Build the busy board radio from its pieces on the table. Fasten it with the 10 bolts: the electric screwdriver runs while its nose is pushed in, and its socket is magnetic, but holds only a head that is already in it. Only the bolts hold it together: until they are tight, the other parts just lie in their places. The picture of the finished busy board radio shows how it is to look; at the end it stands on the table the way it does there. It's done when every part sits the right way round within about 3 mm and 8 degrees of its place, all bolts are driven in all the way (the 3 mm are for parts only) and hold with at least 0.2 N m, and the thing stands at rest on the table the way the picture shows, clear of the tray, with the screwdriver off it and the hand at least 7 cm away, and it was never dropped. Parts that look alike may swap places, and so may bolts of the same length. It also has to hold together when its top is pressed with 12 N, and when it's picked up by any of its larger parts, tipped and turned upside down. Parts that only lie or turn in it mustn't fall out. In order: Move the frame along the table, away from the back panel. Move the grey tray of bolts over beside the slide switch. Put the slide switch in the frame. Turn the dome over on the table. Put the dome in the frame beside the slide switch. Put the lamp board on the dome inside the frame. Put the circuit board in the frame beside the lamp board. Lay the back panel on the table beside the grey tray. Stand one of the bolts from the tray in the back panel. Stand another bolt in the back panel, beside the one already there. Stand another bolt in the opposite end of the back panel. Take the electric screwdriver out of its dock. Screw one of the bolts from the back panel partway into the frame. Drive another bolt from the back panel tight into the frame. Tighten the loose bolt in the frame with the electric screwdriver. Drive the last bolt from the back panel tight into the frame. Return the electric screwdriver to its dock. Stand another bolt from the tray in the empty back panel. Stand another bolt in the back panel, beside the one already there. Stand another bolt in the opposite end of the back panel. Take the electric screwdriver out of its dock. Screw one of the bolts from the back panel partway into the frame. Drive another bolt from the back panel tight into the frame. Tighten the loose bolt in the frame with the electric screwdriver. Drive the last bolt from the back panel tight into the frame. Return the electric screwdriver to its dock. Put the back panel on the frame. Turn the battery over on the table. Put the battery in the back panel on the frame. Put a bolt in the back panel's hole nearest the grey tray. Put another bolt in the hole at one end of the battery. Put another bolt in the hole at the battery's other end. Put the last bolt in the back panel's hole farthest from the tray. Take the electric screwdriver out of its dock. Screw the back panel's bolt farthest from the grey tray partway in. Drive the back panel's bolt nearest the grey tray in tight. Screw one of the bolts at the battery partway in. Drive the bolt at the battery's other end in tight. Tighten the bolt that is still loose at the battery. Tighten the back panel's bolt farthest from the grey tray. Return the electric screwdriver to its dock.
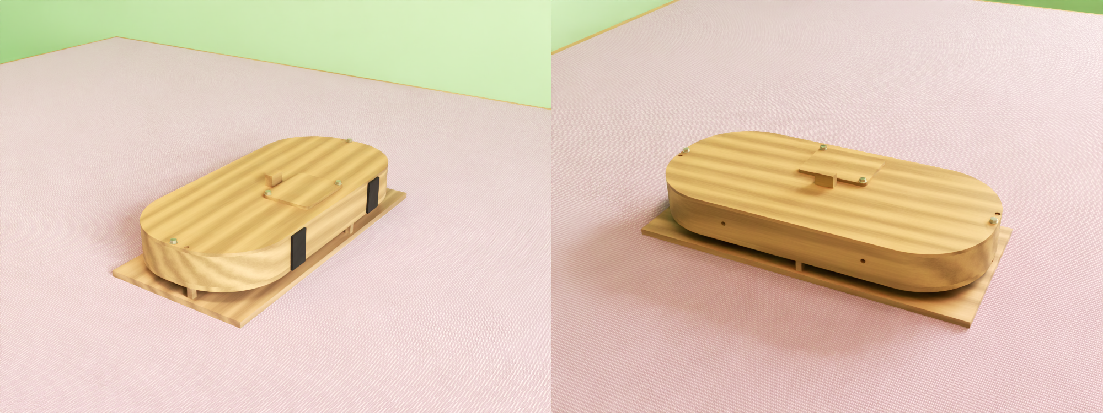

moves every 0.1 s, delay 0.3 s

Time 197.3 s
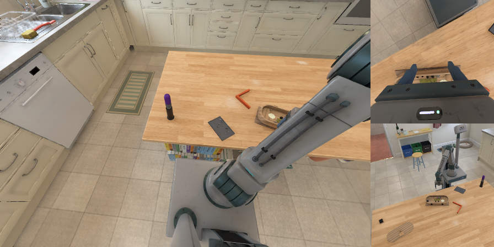C559 R633633329500600498412502547080e571524289 E505558

R481499519500494500500 B481499556
R479499520500494500500 B477499565
R482500516500494500500 B474498571
R486501512500496500500 B472498577
R490500508500497500500 B473498577
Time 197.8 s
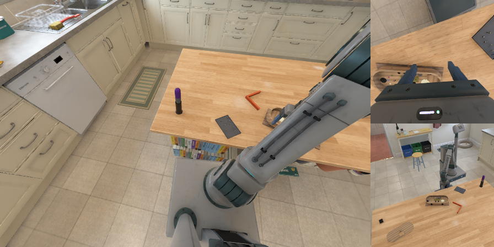C559 R627633336501600498409502541080e571524290 E505558

B474498573
R501500500 B476498567
R506500495501502500500 B479499557
R511500491500504500500 B484499544
R516500486500505500500 B489499530
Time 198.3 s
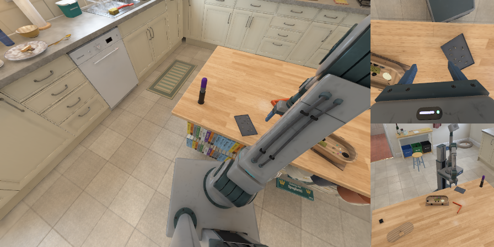C559 R621633340501600497406502535080e569523292 E505558

R519500483500506500500 B494500516
R519500481500506500500 B498500506
R516500484500505500500 B501500507
R507500493 B501500516
R498500503500499500500 B500500526
